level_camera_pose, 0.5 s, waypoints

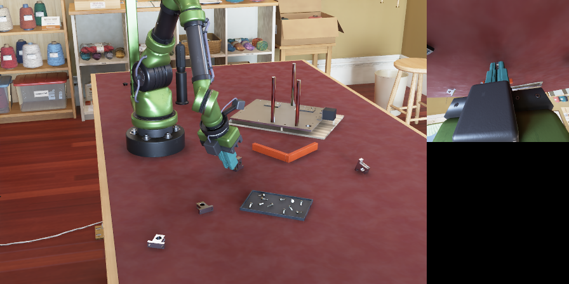R 36 582 1320, 27 88 39, -81 0 58, 6. Camera 617, 0 37 93, 100 1 0
R509646580527588539419500558006

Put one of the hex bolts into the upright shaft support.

R509646580527588539418499558004
